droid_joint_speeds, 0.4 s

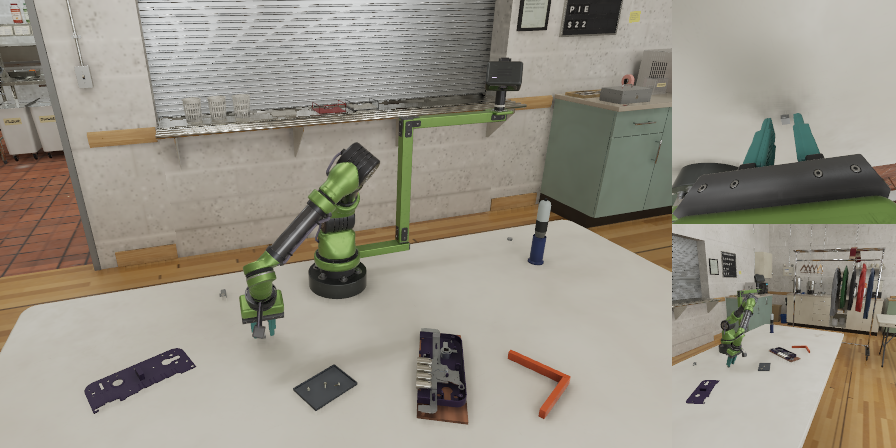R joints -2 44 -55 115 5 65 100, 198 -249 33, -38 2 -93, -5 -100 0, 28. Camera 1160 -344 725, -88 26 -40, 29 96 -2

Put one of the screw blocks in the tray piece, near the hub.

[0.02, 0.02, 0.02, 0.01, 0.03, -0.03, 0.00, 0.70]
